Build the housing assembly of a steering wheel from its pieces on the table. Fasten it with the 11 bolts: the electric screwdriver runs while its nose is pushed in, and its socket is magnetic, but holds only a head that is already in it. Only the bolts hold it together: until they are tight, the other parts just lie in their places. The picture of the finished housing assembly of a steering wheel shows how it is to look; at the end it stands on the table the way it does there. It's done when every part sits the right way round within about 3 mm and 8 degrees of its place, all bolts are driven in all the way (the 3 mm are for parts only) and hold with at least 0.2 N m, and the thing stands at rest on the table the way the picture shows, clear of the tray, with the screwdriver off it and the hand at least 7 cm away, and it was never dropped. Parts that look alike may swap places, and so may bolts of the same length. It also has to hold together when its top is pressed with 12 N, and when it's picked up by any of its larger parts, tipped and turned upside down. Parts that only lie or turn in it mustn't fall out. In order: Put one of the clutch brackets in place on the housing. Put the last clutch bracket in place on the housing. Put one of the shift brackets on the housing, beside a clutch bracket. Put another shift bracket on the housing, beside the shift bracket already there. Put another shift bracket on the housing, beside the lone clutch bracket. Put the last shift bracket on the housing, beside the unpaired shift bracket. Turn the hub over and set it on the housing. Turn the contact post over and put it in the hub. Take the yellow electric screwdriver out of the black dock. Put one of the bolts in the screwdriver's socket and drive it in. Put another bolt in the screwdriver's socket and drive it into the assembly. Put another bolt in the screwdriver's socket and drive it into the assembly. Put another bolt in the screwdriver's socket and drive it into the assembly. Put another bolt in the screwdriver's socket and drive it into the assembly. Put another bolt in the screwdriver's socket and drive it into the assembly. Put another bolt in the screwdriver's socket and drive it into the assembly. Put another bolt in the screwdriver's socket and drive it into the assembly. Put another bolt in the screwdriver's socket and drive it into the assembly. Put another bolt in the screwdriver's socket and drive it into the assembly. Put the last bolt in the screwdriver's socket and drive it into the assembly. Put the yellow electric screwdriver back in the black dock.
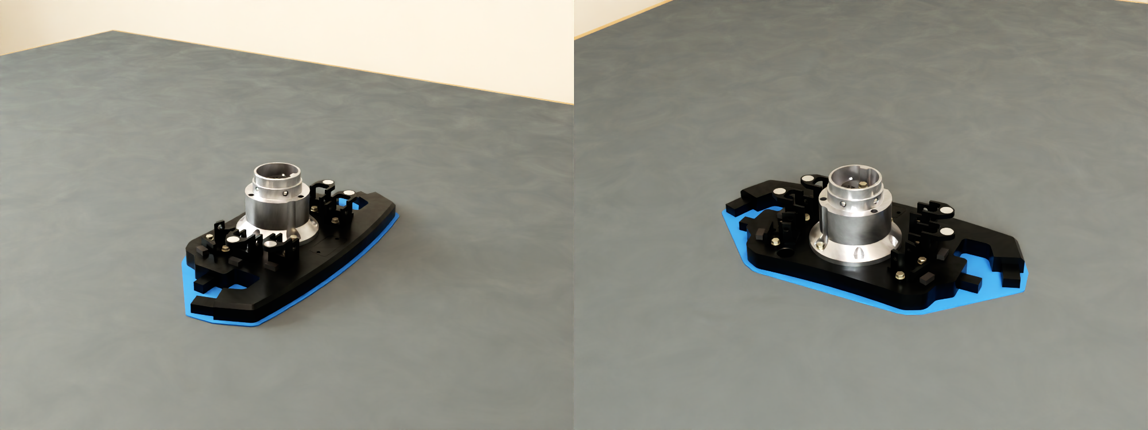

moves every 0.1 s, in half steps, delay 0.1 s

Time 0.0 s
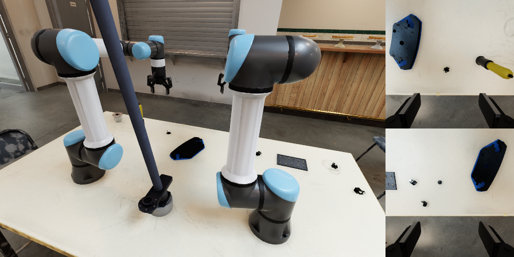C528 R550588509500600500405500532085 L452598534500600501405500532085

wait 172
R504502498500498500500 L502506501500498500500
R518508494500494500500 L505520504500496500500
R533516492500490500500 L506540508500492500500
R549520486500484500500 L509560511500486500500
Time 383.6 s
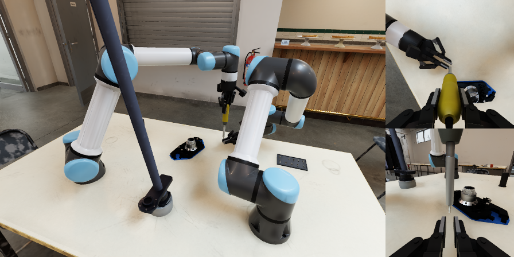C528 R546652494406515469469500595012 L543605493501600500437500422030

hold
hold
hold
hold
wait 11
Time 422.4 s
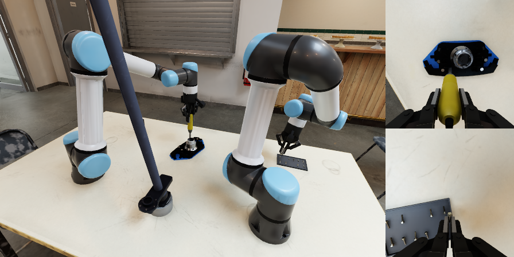C528 R614653473472595490417481552002 L496626510500600499437500422029

R428496522481520531500
R428498522481520531500
R428500522481520531500 L500502500
R431500522480518530500 L498488499
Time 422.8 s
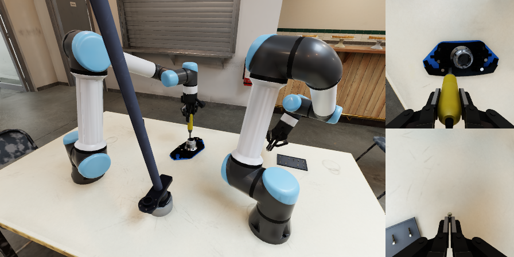C528 R598652478450585483431473567002 L496626510500600499437500422029

R429500524477518530500 L503470497
R428502522477516530500 L510450495
R429504521475516529500 L525434490
R429504521475516529500 L551432481
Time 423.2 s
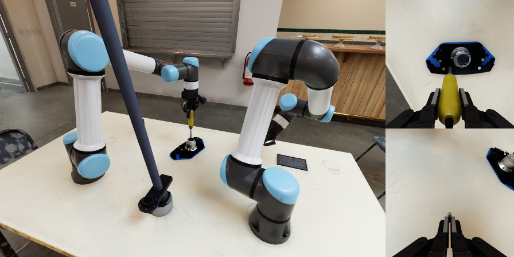C528 R583652482432569476445473579002 L499617509501600500437501422029

R427504524474516530500 L573434473
R425504523472514529500 L584442467500500500500
R427504524474512527500 L588450465500500497500
R428502522474510527500 L591460465
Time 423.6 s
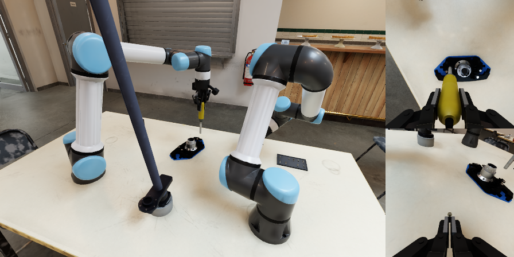C528 R567652487417549472459481589002 L516604502501600501437501422029

R428502522471510528500 L595470466
R429500521469510526500 L597484465
R433498519472508526500 L590498469
R447498515479506521500 L564518478501500498500
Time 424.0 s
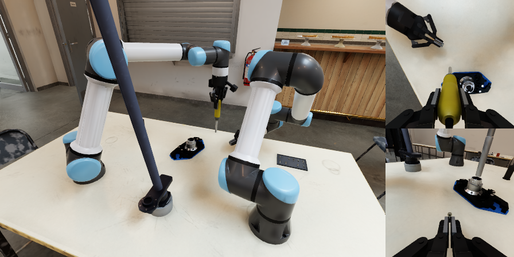C528 R551652492409526469466494594002 L537600494501600501437501422029

R461500511483504517500 L539530486
R474498509488502511500 L518528494500500497500
R486500507493502508500 L504520501
R495500503
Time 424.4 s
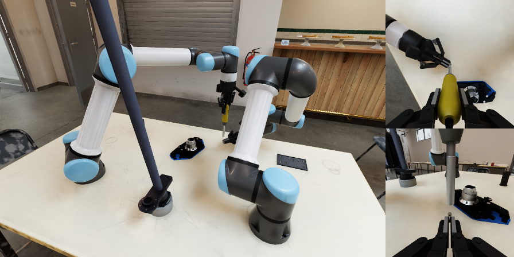C528 R545652494406516469468500595002 L542606492502600501437502422029

hold
hold
hold
hold
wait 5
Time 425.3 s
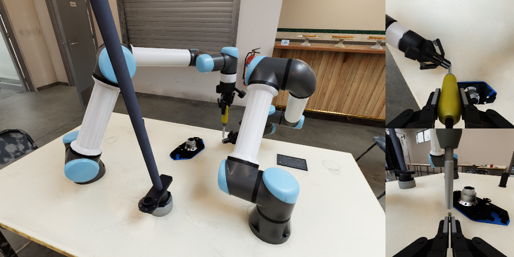C528 R545652494406515469469500595002 L542606493502600501438502422029

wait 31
L499504502
L499510502
L499514502
L496514499
L497510500
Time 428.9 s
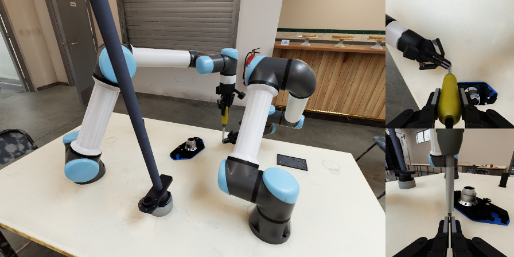C528 R545652494406515469469500595002 L542608493502600501437502422029

L502504504
L505502504
L507502501
L504502498
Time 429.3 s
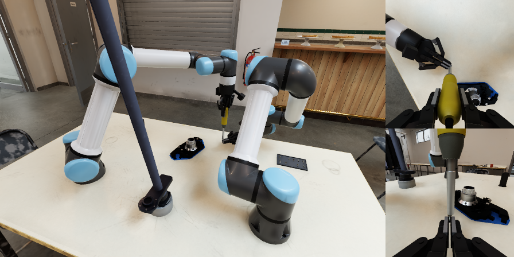C528 R545652494406515469469500595002 L542609493502600501438502422029

L500504494
L495502496
L493502499
hold
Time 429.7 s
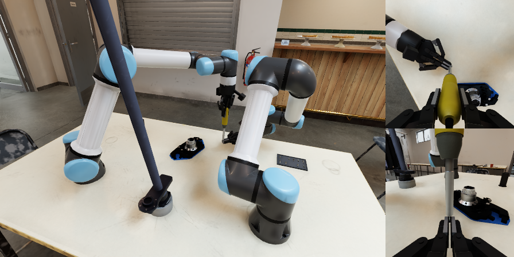C528 R545652494406515469469500595002 L542609493502600501437502422029

L499502502
L503502500
hold
hold
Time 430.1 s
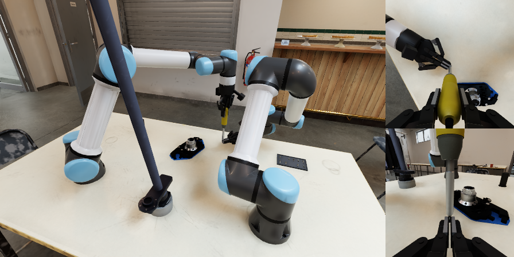C528 R545652494406515469469500595002 L542609493502600501438502422029

hold
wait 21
L502500501500490500500
L502500501500472500500
R500498500 L500500500501460498500
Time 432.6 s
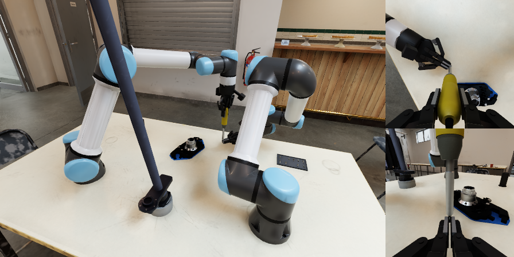C528 R545652494406515469469500595002 L542609493501600501442501418029

L500500500501456498500
L500500500500458500500
L500502500500462500500
L498502499500482500500
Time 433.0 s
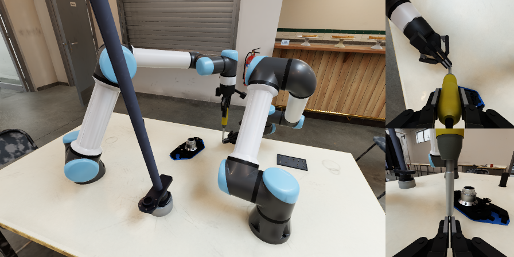C528 R545652494406515469469500595002 L542609493501600501471501404029

L500502500500516500500
L500500500500538500500
L500500500500544500500
L500500500500546500500
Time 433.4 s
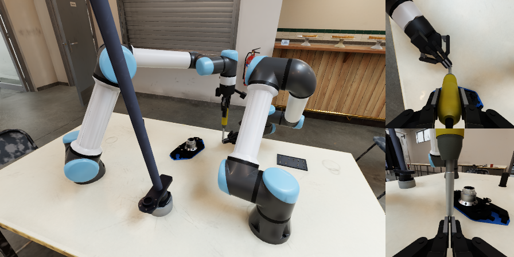C528 R545652494406515469469500595002 L542609493502600501459502409029

L502500501500546500500
L500500503500546500500
L499500502500546500500
L500500500500544500500
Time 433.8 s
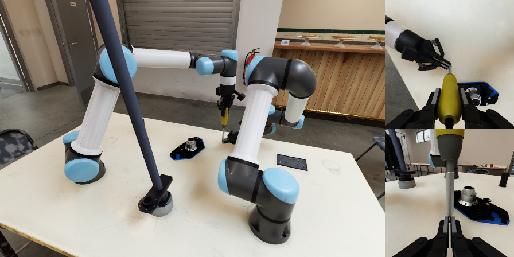C528 R545652494406515469469500595002 L542609493502600500430502429029

L500500500500544500500
L500500500500546500500
L500498500500546500500
L501498498500542500500
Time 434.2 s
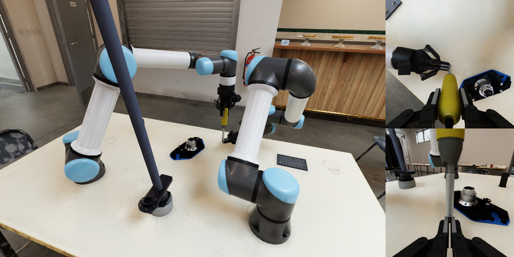C528 R545652494406515469469500595002 L542609493502600500410502457029

L500498500500538500500
L500500500500522500500
L500500500500490500500
L500500500500476500500
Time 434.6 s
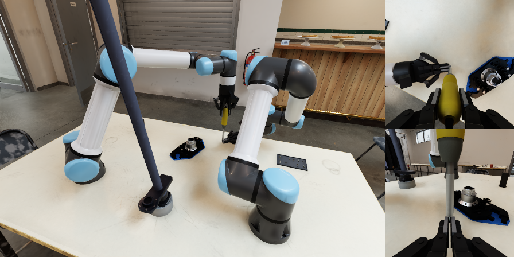C528 R545652494406515469469500595002 L542609493502600500402502478029

L500502500500490500500
L500502500500502500500
hold
L500502500
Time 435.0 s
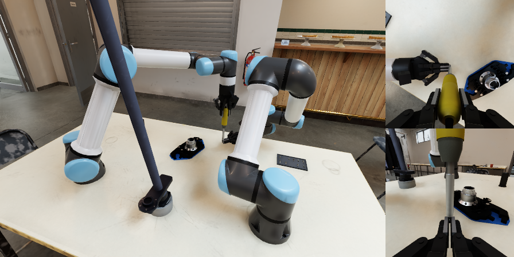C528 R545652494406515469469500595002 L542610493502600500405502470029

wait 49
R500498500500500500508
hold
hold
hold
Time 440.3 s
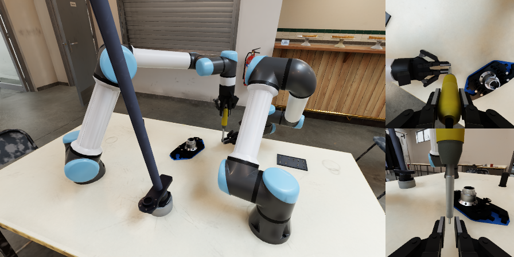C528 R545652494406515469469500595014 L542610493502600500405502470029

R506500502 L500492500
R520496507 L500480500
R533494507495500496500 L495468503500498500500
R540496506488502487500 L477458509500488500500
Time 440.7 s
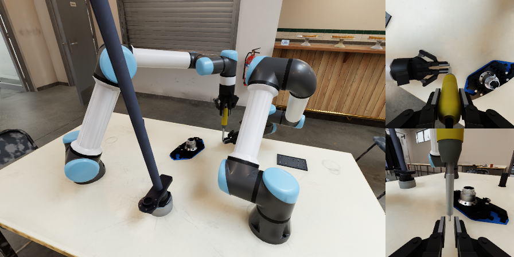C528 R548651495406515469469500595014 L542608493502600500405502470029

R545498500480506475500 L454456516500478500500
R549500495475510465500 L434464522500472500500
R554500489470512461500 L420482526500468500500
R553498485469514460500 L416498530500468500500
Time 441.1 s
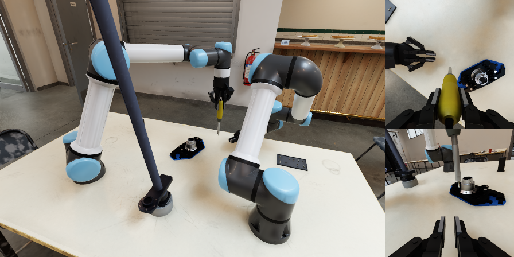C528 R558651494409529471476522595014 L530600497502600500411502454029

R553498482470516458500 L417512532502468501500
R555496482470518458500 L419524530500466503500
R555498482471520460500 L424534527500468503500
R554496480473522458500 L432550526502468501500
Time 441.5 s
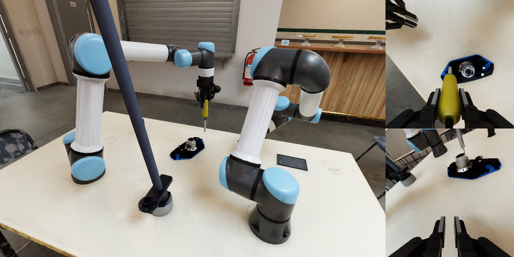C528 R570650490417548473499548588014 L512604504502600500426502433029

R552496479474524459495 L448558521500472500500
R552496476476528461500 L472556511500484500500
R553498475476530461500 L493544502
R552498476479530460500 L500530500
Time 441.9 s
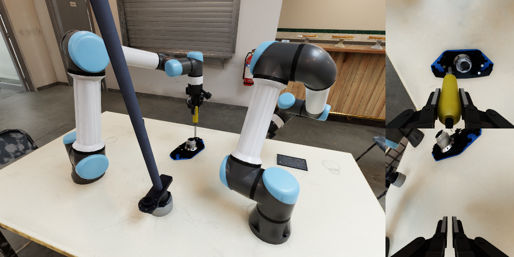C528 R581650486427564476527559576008 L503615507502600500438502422029

R547500477480530462500 L500516500
R549498477482534463500 L500506500
R552496476485536463500
R551498475486536464500
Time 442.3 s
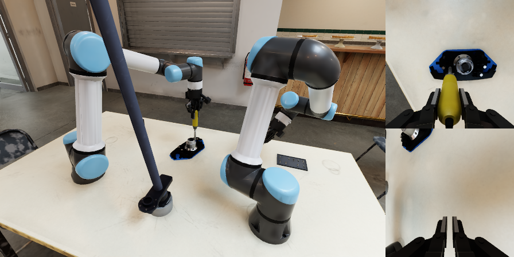C528 R593649480444581482564556553008 L503619507502600501438502422029

R549502474486536464500
R549504474489538464500
R549504474493540465500
R549506474495542466500
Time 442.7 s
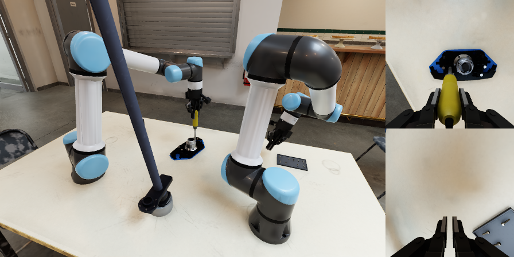C528 R605650475463592488588539525008 L503619507502600501438502422029

R549510474496542468500
R549512474498542469500
R549516474499542467500
R547522477501542469500
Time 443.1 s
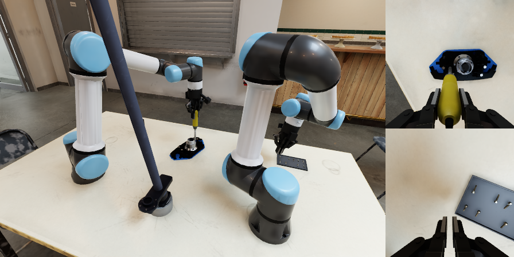C528 R616652469482598495598518493008 L503619507502600501438502422029

R540528481504540471500
R527534487504530480500
R514534493503516487500
R505530497
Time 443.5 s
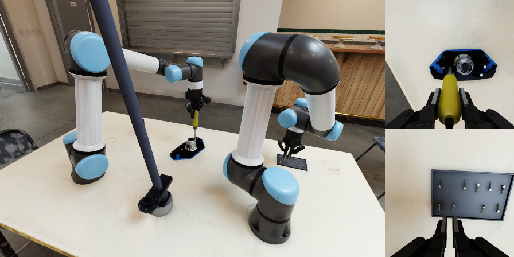C528 R623658465498600499595502468008 L503619507502600501438502422029

R501520498500502497500
R502510501
hold
hold
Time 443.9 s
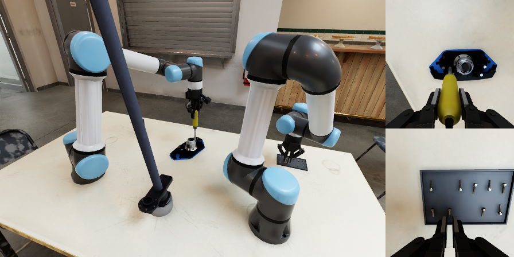C528 R624662465500600500594500466008 L503619507502600501438502422029

hold
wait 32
L500502500
L499506502
L499508502
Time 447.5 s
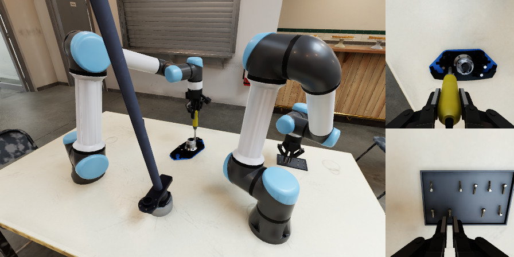C528 R624662465500600500594500466008 L503620507502600501438502422029

L500506500
L498504499
hold
hold
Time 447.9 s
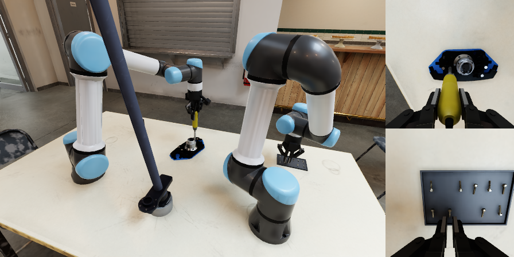C528 R624662465500600500594500466008 L503621507502600501438502422029

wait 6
L500500500
L500502500
hold
hold
L500500500
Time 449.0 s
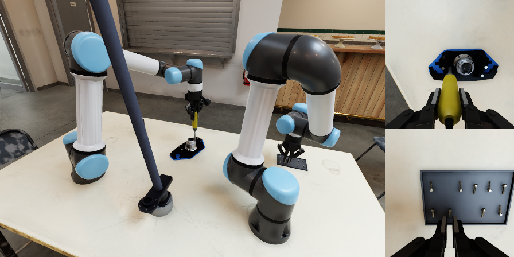C528 R624662465500600500594500466008 L503622507502600501438502422029

L500502500
hold
L502502501
hold
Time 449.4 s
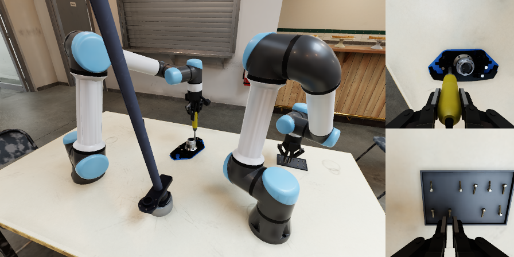C528 R624662465500600500594500466008 L503622507502600501438502422029

L500502500
hold
hold
hold
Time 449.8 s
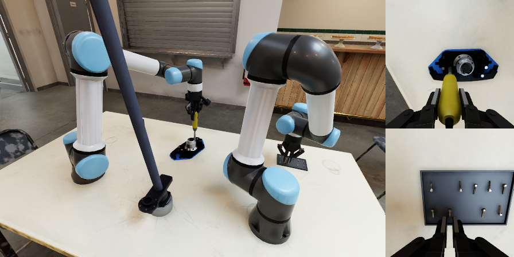C528 R624662465500600500594500466008 L503622507502600501438502422029

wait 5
L500496500
L500492500
hold
L502496501
hold
